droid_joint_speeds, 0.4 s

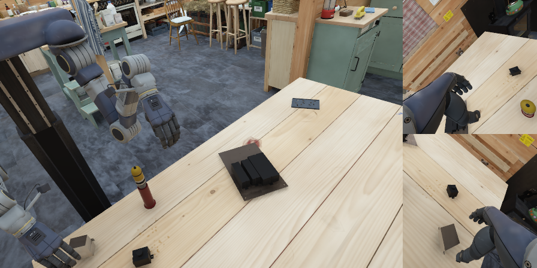R joints -14 -7 7 108 11 -68 -5, 403 -126 866, -9 10 -99, 97 22 -7, 87, tips 15 -4 124, 21 98 126, 4 98 126, -13 99 122, -28 99 105. L joints 15 29 6 119 17 -115 -19, 444 269 1083, 0 0 -100, -98 18 0, 54, tips 15 -12 124, 21 -81 125, 4 -81 126, -13 -82 122, -27 -84 109. Torso joints 676. Base. Camera 1008 8 1562, -63 47 -62, 67 74 -12

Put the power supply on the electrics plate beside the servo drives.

[-0.01, 0.01, 0.09, -0.03, 0.39, -0.09, -0.87, 0.09, 0.000, 0.000, 0.000, 0.000, 0.000, 0.000, 0.000, 0.000, 0.000, 0.000, 0.000, 0.000, 0.000, 0.000, 0.000, 0.00, 0.00, 0.00, 0.00, 0.00, 0.00, 0.00, 0.44, 0.000, 0.000, 0.000, 0.000, 0.000, 0.000, 0.000, 0.000, 0.000, 0.000, 0.000, 0.000, 0.000, 0.000, 0.000, 0.000, 0.000, 0.000, 0.000]
